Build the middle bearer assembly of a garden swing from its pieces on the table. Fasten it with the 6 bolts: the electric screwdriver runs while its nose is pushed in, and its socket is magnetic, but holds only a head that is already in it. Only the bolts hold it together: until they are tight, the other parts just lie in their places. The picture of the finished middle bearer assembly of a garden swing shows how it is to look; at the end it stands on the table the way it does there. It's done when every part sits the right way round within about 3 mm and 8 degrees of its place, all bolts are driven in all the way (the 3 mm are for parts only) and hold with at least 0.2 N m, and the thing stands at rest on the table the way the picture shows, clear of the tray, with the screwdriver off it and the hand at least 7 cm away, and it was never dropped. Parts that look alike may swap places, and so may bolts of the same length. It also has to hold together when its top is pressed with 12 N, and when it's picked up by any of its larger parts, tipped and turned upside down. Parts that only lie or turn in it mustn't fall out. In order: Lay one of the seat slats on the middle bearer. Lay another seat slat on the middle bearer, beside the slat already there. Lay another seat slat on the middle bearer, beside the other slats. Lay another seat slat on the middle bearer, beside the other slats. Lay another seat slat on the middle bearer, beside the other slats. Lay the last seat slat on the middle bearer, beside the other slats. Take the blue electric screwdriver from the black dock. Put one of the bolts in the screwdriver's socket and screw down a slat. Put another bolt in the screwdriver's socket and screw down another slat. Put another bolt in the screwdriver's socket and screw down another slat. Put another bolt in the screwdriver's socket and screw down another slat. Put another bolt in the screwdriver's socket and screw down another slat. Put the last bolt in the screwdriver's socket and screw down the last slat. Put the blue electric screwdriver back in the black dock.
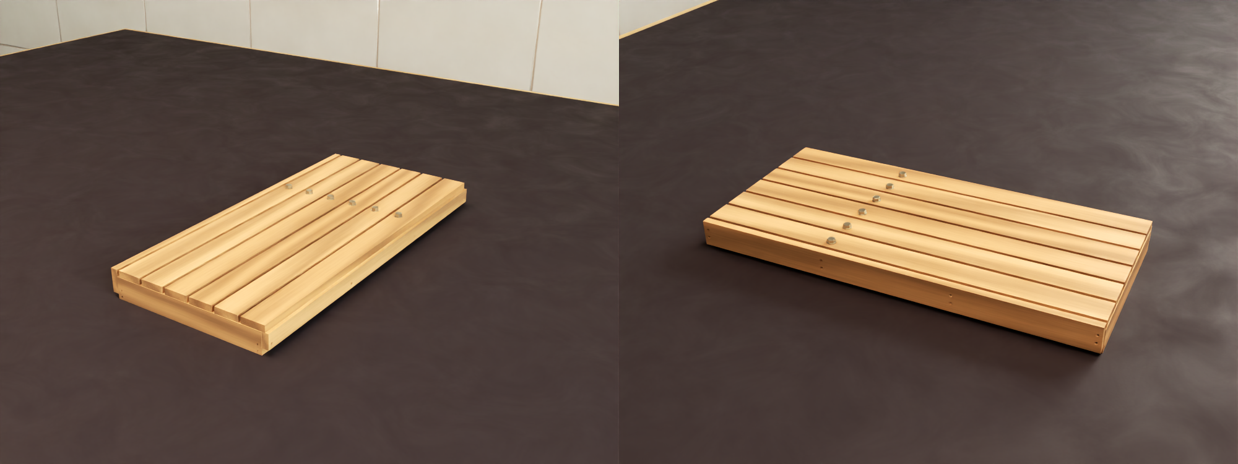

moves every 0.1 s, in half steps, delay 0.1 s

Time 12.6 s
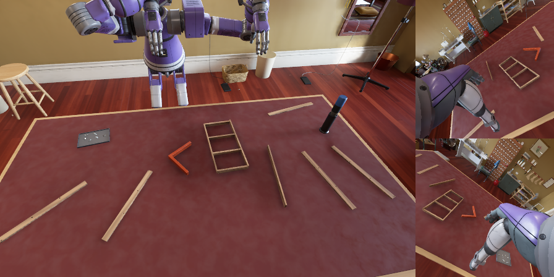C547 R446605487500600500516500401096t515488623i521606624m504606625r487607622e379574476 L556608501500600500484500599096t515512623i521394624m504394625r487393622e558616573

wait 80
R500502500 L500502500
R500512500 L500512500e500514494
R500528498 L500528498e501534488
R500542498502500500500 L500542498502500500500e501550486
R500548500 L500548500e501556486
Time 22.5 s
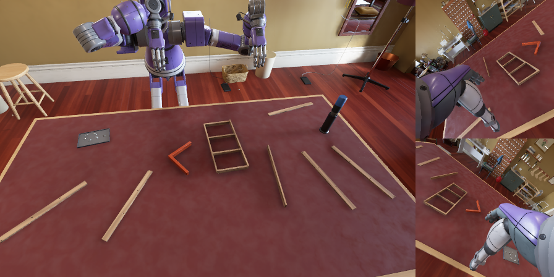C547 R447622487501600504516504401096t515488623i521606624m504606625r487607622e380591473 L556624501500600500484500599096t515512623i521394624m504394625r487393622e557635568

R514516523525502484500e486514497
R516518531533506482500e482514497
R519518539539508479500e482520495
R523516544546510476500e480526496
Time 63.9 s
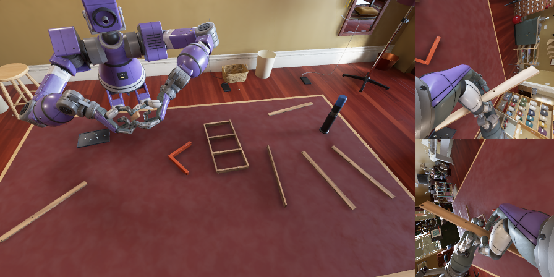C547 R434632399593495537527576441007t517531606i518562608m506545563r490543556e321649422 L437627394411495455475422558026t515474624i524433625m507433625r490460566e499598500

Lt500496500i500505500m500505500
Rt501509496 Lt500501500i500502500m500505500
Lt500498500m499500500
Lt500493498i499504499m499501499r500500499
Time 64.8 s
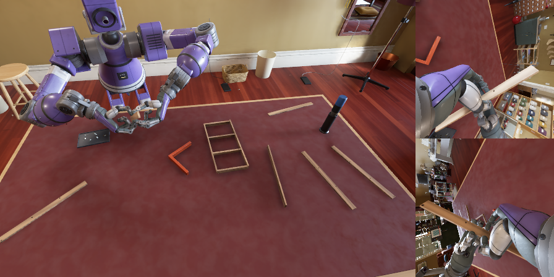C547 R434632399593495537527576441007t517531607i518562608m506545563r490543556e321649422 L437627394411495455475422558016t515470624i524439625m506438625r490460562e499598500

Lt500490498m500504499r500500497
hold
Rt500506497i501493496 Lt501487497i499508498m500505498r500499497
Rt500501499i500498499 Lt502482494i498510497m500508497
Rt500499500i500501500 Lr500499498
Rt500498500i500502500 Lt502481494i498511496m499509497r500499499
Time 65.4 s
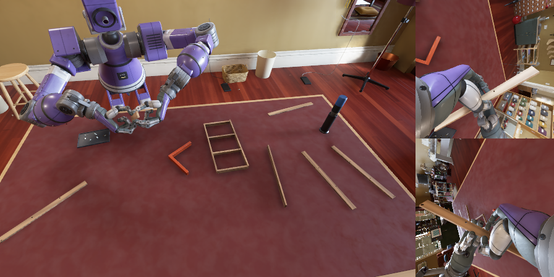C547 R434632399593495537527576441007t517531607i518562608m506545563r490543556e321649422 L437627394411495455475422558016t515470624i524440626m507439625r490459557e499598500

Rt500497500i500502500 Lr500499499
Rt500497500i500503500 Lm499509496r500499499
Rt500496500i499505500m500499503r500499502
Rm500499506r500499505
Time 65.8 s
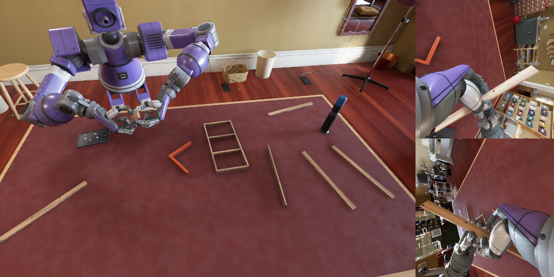C547 R434632399593495537527576441011t517528607i518564608m506545563r490543556e321649422 L437627394411495455475422558015t515469624i523440626m506439625r490458556e499598500

Rm500500506r500499505
Rm500500506r500499506 Lt501481494
Rm500500505r500499505
Rm500500504r500499504
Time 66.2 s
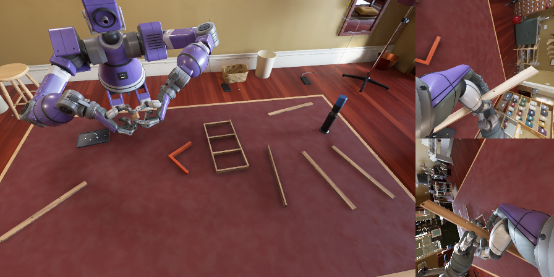C547 R434632399593495537527576441016t517525607i517569608m506544570r490541562e321649422 L437627394411495455475422558015t515470624i523440626m506439625r490457556e499598500

hold
Rr500500501 Lt502481494
Rm500500501
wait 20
R496498498
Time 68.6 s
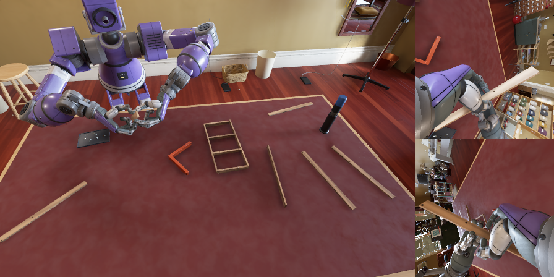C547 R434632399593495537527576441016t517525607i517569608m506544574r490540566e321649422 L437627394411495455475422558015t515470624i523440626m506439625r490457556e499598500

R483496493
R467492486
R448486480
R434484475498500502500
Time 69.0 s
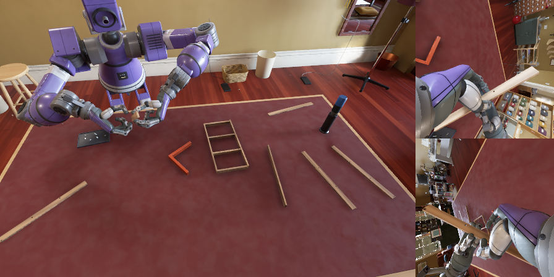C547 R429630397593495536527576441016t517525607i517569608m506544574r490540566e318649423 L437627394411495455475422558015t515470624i523440626m506439625r490457556e499598500

R434488475492500507500
R440498478485498511500 L504502500502500498500
R453508485477498518500 L518508503505500492500
R459512491474498522500 L535514507511500485500
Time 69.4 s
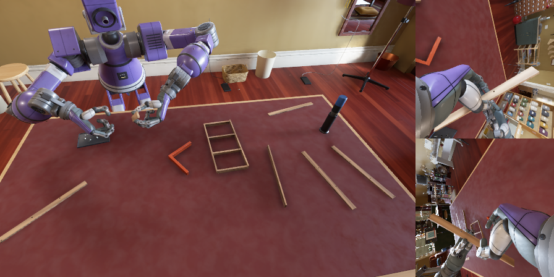C547 R415629392593505537522573435016t517525607i517569608m506544574r490540566e308645425 L438628394411497455474422557015t515470624i523440626m506439625r490457556e499597500

R464514495474498524500 L549520512516498479500
R462516495472496524500 L559526516522496472500
R464516497472494522500 L557526516524498470500
R464514495474494524500 L559526516524498470500
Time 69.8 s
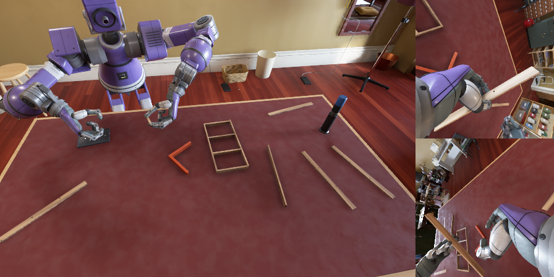C547 R406633391589529535512561421016t517525607i517569608m506544574r490540566e303640426 L449633397413518454459421546015t515470624i523440626m506439625r490457556e498591502

R466512497474494524500 L561528515524496470500
R468510498474492524500 L563526515522494468500t503481494
R467512494474490524500 L561526517522494468500
R467514494476490524500 L557528518522496468500e487482493
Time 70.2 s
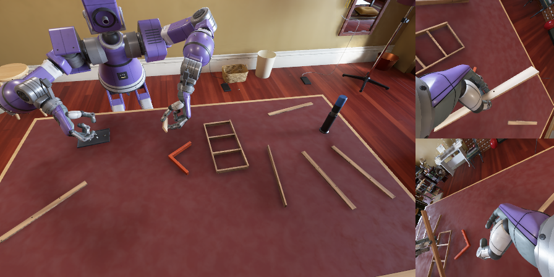C547 R399637390580551532507545411016t517525607i517569608m506544574r490540566e298636428 L463640401422545457441426531015t515470624i523440626m506439625r490457556e495584503

R466516495474490526500 L559530516522494468500t502481494e495496490
R466516497476488526500 L557530516522492468500m500508497e499506488
R466516497478488524500 L555528514522492468500e499510486
R466516495478486524500 L555530514522492468500e497512482
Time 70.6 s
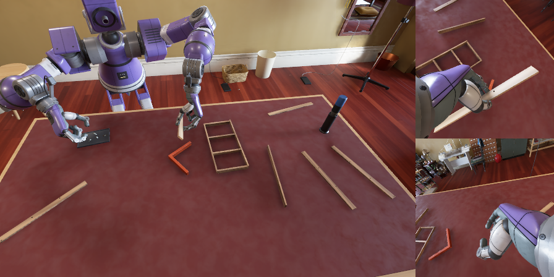C547 R390641389566571527508529405016t517525607i517569608m506544574r490540566e295633429 L477648405437568463423438516015t515470624i523440626m506439625r490457556e494583501

R465516493478486526500 L555528512520494468500e499514480
R466518495478486528500 L557530514520492468500e501520480
R466518495480486526500 L557530514518492469500e501522480
R466518495482484525500 L557534514518492469500e500526478
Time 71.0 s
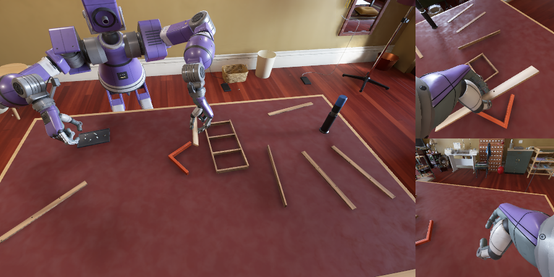C547 R382646387548586519514514402016t517525607i517569608m506544574r490540566e292631431 L491655409458586472410457503015t515470624i523440626m507439625r490457556e494586497

R467516494482484527500 L557530512518490467500e498522476
R466520497482484527500 L559534514518490467500e496524474
R468520496484482527500 L557534516518490467500e498530476
R467518494486482527500 L555534518518490467500e500538478
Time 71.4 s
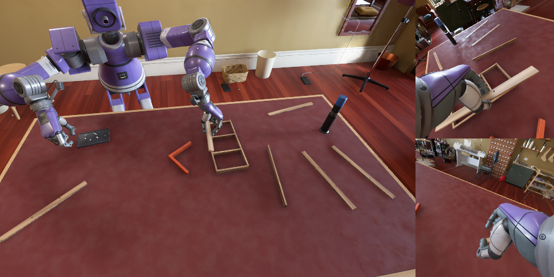C547 R373651386527596511524505403016t517525607i517569608m506544574r490540566e289629433 L505662412482597482402480492015t515470624i523440626m507439625r490457556e493592493

R467516494484482529500 L553530514515490465500e500540476
R468518496486484529500 L553532512516490467500e498544476
R472514498490486525500 L555530512514490467500
R478514498493490517500 L555534514513490465500e490538475
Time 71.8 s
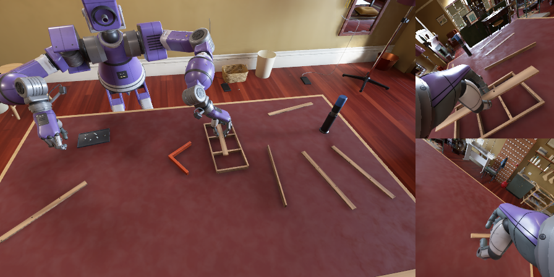C547 R366654384505600503536501407016t517525607i517569608m506544574r490540566e287627434 L518669416508599494402507484015t515470624i523440626m507439625r490457556e493600488

R488504497495494508500e496500502 L559532512513492465500e492546477
L557536514514492467500
L545538511510492471500e491556481
L531544510506494479500e497572492
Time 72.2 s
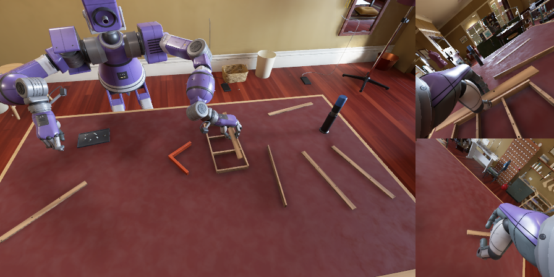C547 R363655384499600500540500408016t517525607i517569608m506544574r490540566e286627435 L531676419533594505408533479015t515470624i523440626m507439625r490457556e491609482

L516538505503498490500
L504528504e500530500
L498516500500500498500
hold
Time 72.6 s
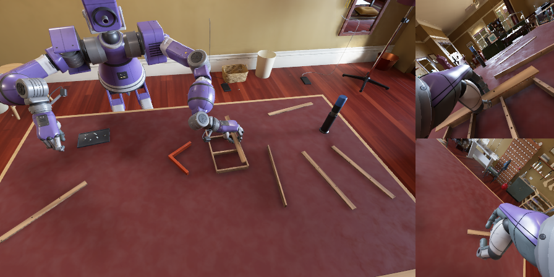C547 R363656384499600500540501408016t517525607i517569608m506544574r490540566e286627435 L535684420539592508411540478015t515470624i523440626m507439625r490457556e490621481

hold
Lm499509496
hold
hold
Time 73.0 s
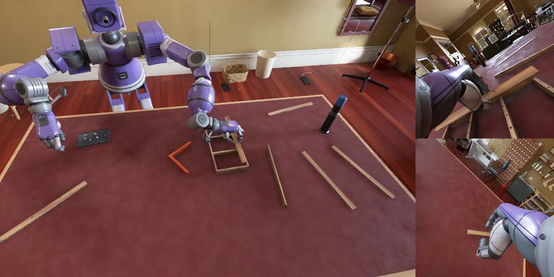C547 R363655384499600500540500408016t517525607i517569608m506544574r490540566e286627435 L535684420540591508411541478015t515470624i523440626m506439625r490457556e490621481

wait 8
Lt501481494
hold
hold
hold
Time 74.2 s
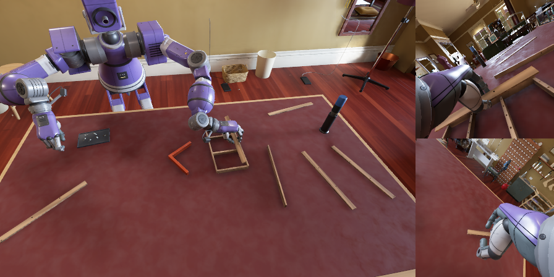C547 R363655384499600500540500408016t517525607i517569608m506544574r490540566e286627435 L535684420540591508411541478015t515470624i523440625m506439625r490457556e490621481

hold
Lt502481494
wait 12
L500504500e500510502
L500512500502502498500e500524502
L502518498504502496500e498536502
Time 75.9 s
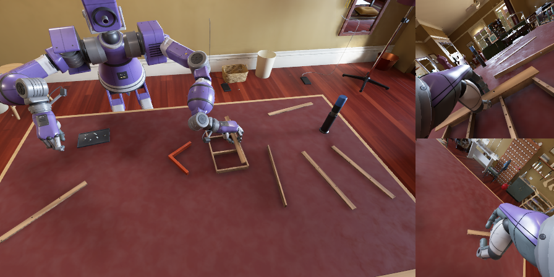C547 R363655384499600500540500408016t517525607i517569608m506544574r490540566e286627435 L535684420540591508411541478015t515470624i523440625m506439625r490457556e490622481

L502522500504500496500e496544502
L500520502502500496500
L500518504502502496500
L500512504t503481494
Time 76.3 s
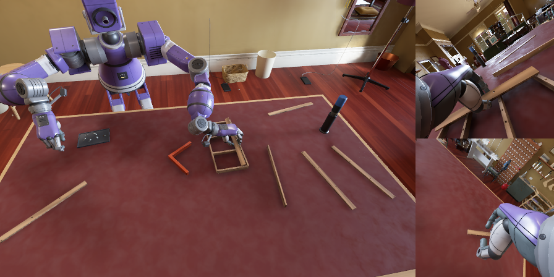C547 R363655384499600500540500408016t517525607i517569608m506544574r490540566e286627435 L535689420543590510412544480015t515470624i523440625m506439625r490457556e490630481

hold
hold
hold
Lt502481494
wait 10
Lt501481494
hold
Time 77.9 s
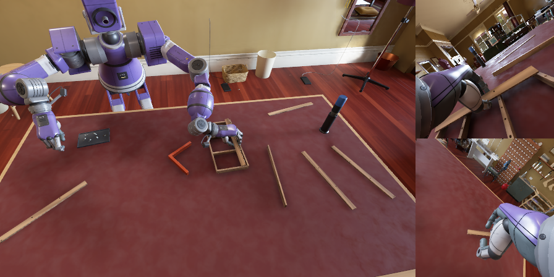C547 R363655384499600500540500408016t517525607i517569608m506544574r490540566e286627435 L535690421543590510413545481015t515470624i523440626m506439625r490457556e490630481

hold
hold
hold
hold
hold
hold
hold
Lt502481494
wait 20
Lt503481494
hold
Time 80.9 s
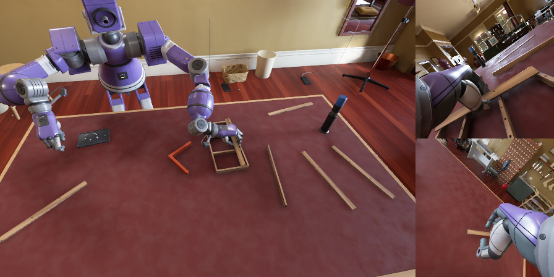C547 R363655384499600500540500408016t517525607i517569608m506544574r490540566e286627435 L535690421543590510413545481015t515470624i523440625m506439625r490457556e490630481

hold
hold
hold
hold
hold
Lt502481494
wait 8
Lt501482494
hold
hold
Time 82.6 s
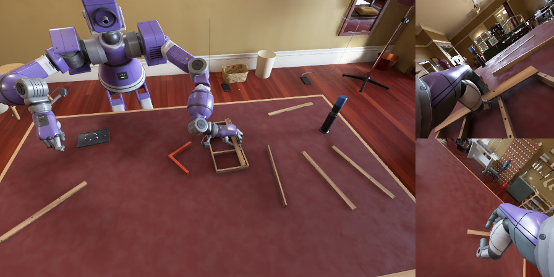C547 R363655384499600500540500408016t517525607i517569608m506544574r490540566e286627435 L535690421543590510413545481015t515470624i523440625m506439625r490457556e490630481

Lt502481494
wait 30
L500498500
L500488498
L498478498
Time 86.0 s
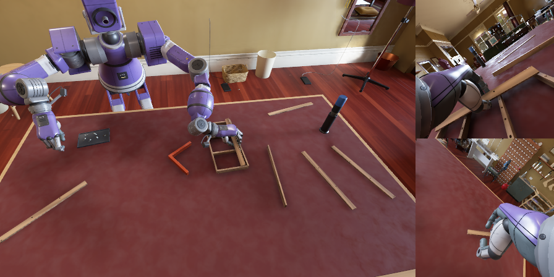C547 R363655384499600500540500408016t517525607i517569608m506544574r490540566e286627435 L535689421543590510413545481015t515470624i523440625m506439625r490457556e490630481

L498474500
L498476502e504480502
hold
L500494500
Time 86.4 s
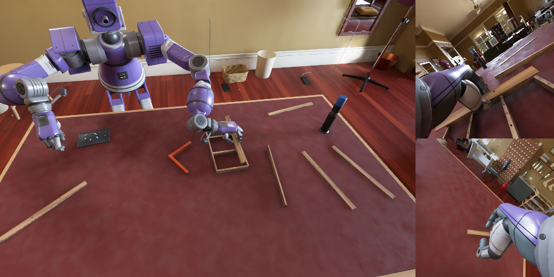C547 R363655384499600500540500408016t517525607i517569608m506544574r490540566e286627435 L535684421544589510413545481015t515470624i523440625m506439625r490457556e491627482

hold
hold
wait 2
L504500506500498500500 B500500498
L511502513 B500500494
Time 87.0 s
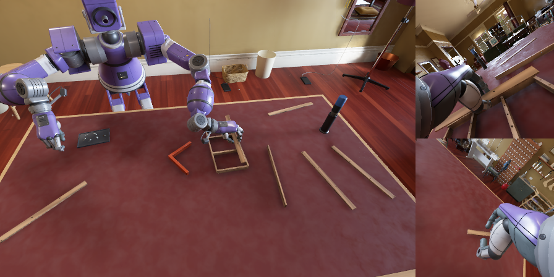C547 R363655384499600500540501408016t517525607i517569608m506544574r490540566e286627435 L535684421543590510413545480015t515470624i523440625m506439625r490457556e491626482

L516500521500496500500 B499500490
L520500529500494500500 B499499487
L527500536500494500500 B499499484
L529500540500492500500 B499499482
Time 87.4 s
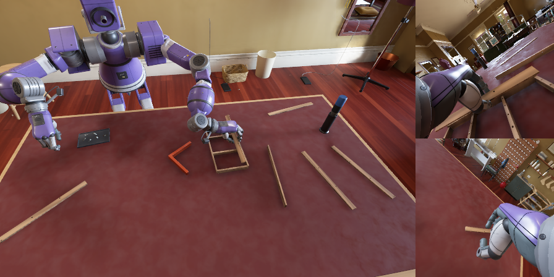C547 R358655385499600500537500407016t517525607i517569608m506544574r490540566e284627438 L535684421543590510413544480015t515470624i523440625m506439625r490457556e491626482

L531500544500492500500 B499499480
L533500546500492500500 B499499479
L533498546500492500500 B499499479
L533498544500492500500 B499499480
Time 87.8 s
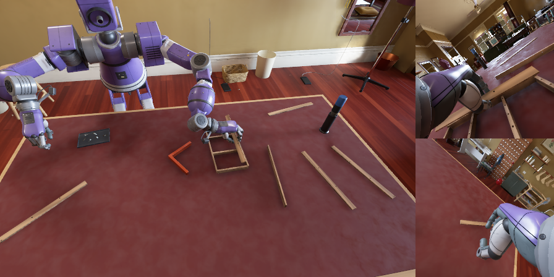C547 R348655386499600500531500405016t517525607i517569608m506544574r490540566e278627444 L535684421543590510413544480015t515470624i523440625m506439625r490457556e493625482

L531500542500492500500 B499499481
L527500538500492500500 B500500482
L522500530500494500500 B500500485
L518500523500496500500 B499500489
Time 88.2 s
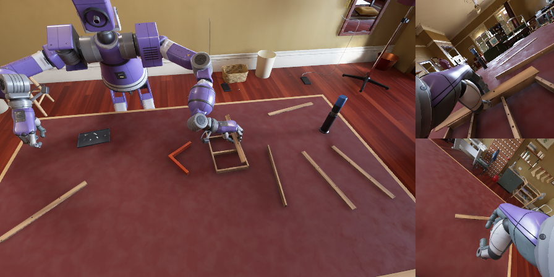C547 R340655388500600500525500403016t517525607i517569608m506544574r490540566e272627450 L535684421543590510413544480015t515470624i523440625m506439625r490457556e493624481

L513500517500496500500 B499499492
L507500510
hold
hold
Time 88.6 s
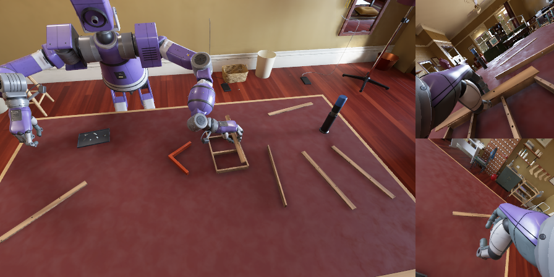C547 R337655389500600500523500403016t517525607i517569608m506544574r490540566e270627453 L535684421543590510413544480015t515470624i523440625m506439625r490457556e493624481

hold
hold
hold
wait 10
Lt503481494
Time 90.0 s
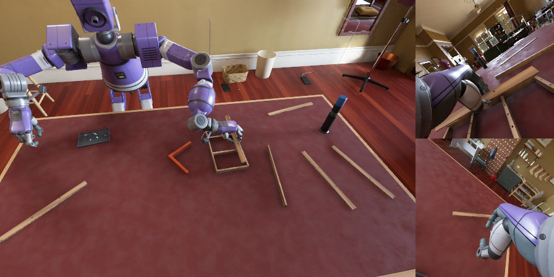C547 R337655389499600500523500403016t517525607i517569608m506544574r490540566e270627452 L535684421543590510413544480015t515470624i523440625m506439625r490457556e493624481

hold
L500502500
L500510498
L500516496
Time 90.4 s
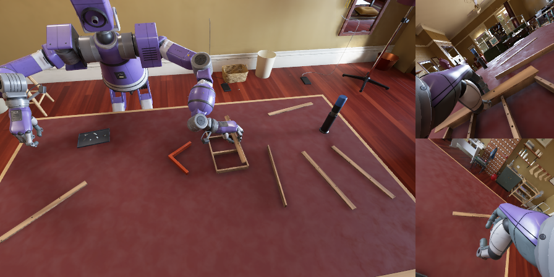C547 R337655389499600500523500403016t517525607i517569608m506544574r490540566e270627452 L535685421543590510413544480015t515470624i523440625m506439625r490457556e493624481

L500520496e491500487
L500520496t502481494
L500518496
L502516498e493500488
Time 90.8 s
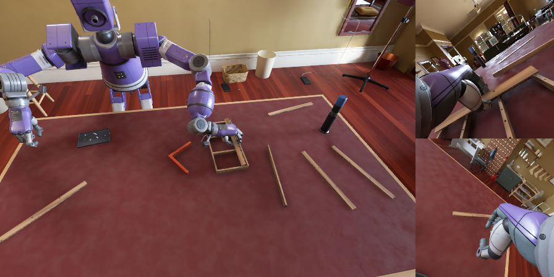C547 R337655389499600500523501403016t517525607i517569608m506544574r490540566e270626453 L535689420543590510413544480015t515470624i523440625m506439625r490457556e492624479

hold
hold
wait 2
L500500500
Lt501481494
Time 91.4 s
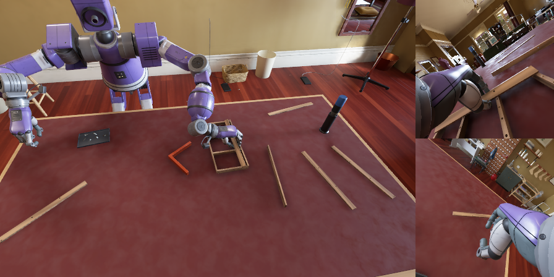C547 R337655389499600500523500403016t517525607i517569608m506544574r490540566e270627453 L535690420543590510413544480015t515470624i523440625m506439625r490457556e491624477

hold
Lt501484495i499509497m500507496
L500500500500498500500t501493499i500504499m500503499
Lt501500500i500499500m500499500
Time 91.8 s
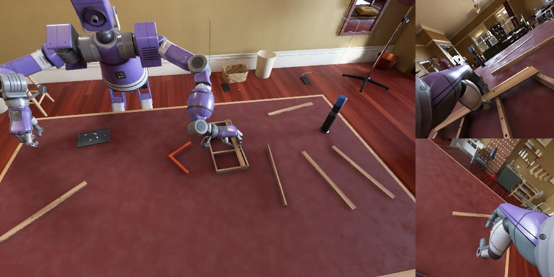C547 R337655389499600500523500403016t517525607i517569608m506544574r490540566e270627453 L535690420543590510413544480015t515470624i524440625m506439625r490457556e491624477

Lt500501500
Lt500501500i499498500m500498500
Lt500502500i500498500m500498500
Lt500504500i500496500m500496500
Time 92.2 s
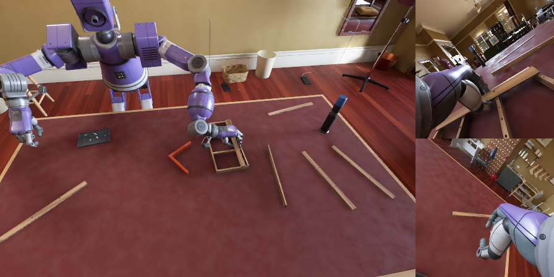C547 R337655389499600500523500403016t517525607i517569608m506544574r490540566e270627453 L535690420543590510413544479020t515472625i523438626m506437625r490457556e491624477

hold
Lt500501500i500496500r500501504
Lt500499500m500499500r500502506
Lr500502507
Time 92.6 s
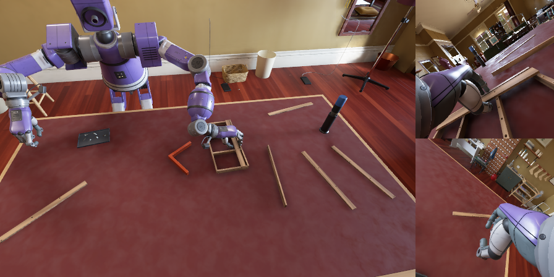C547 R337655389499600500523500403016t517525607i517569608m506544574r490540566e270627453 L535690420543590510413544479027t515475625i524433626m506433625r490458558e491624477

Lr500501505
Lr500500504
hold
hold
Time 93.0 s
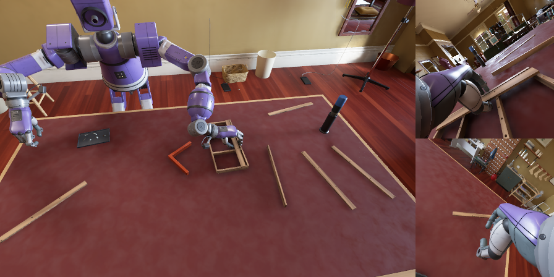C547 R337655389499600500523500403016t517525607i517569608m506544574r490540566e270627453 L535690420543590510413544479026t515474625i524432626m506433625r490460565e491624477

Lr500500501
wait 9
L502498500
L504492502
L504492502e504486502
L504496502500502500500
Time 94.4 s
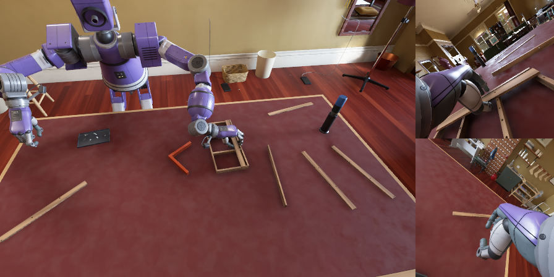C547 R337655389499600500523501403016t517525607i517569608m506544574r490540566e270627453 L535690420543590510413544479026t515474625i524432626m506433625r490459566e491624477

L504498502e500488498
L504496502
L504500502
L504502504e498492496
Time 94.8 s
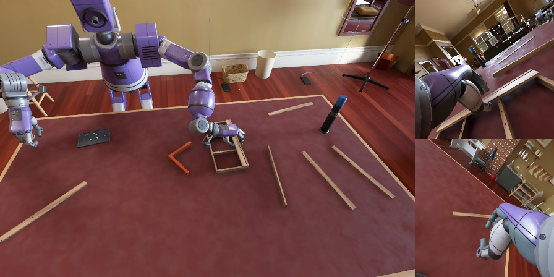C547 R337655389499600500524500403016t517525607i517569608m506544574r490540566e270627452 L536689420543590510413544480026t515474625i524432626m506433625r490459566e491621477

L504500502
hold
L498500500t500499500
L496498500
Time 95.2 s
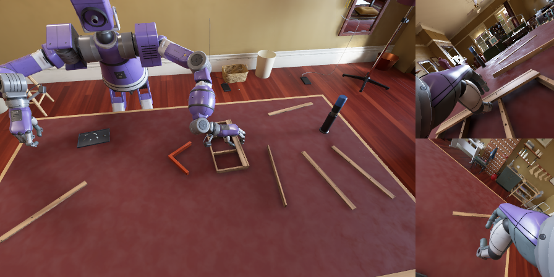C547 R337655389499600500523501403016t517525607i517569608m506544574r490540566e270627453 L537689421543590510413544480027t515475625i524432626m506433625r490459566e491620477

L496498500
hold
hold
hold
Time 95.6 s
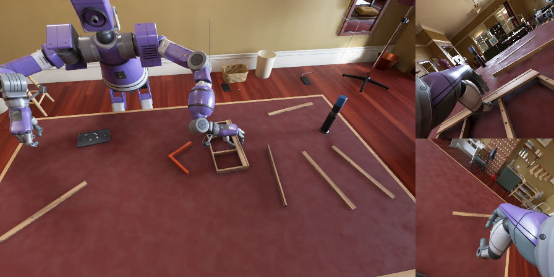C547 R337655389499600500523500403016t517525607i517569608m506544574r490540566e270627453 L536689421543590510413544480026t515474625i524432626m506433625r490459566e491620477

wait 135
L500492498
L502480498
L498458500
L490438505
L483430513
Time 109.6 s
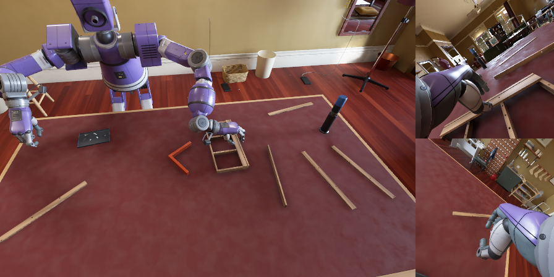C547 R337655389499600500523501403016t517525607i517569608m506544574r490540566e270627453 L536684421543590510413544480026t515474625i524432626m506433625r490459566e492617478

L476434524
L476450524
L481466515
L488482507
